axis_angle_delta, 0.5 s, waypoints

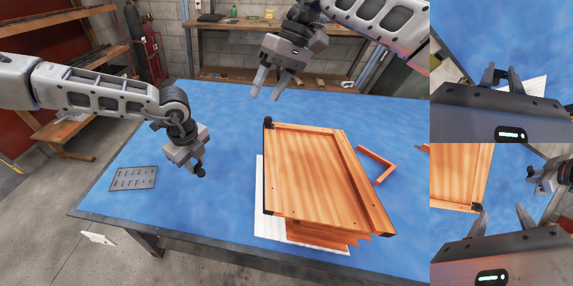R 518 -130 1060, -14 29 -95, -33 89 32, 60. L 424 55 887, 7 -12 -99, 76 -64 14, 29. Base. Head 0 45. Camera 121 0 1278, 71 0 -71, 0 -100 0

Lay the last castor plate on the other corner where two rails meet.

right position: -2.5 2.9 2.0; rotation: 0.62 -0.12 0.78 29.4
left position: 0.4 -2.1 6.7; rotation: -0.51 0.56 0.65 33.8; gripper: 1.9
base: 0.0 0.0 0.0
head: 0.9 0.0
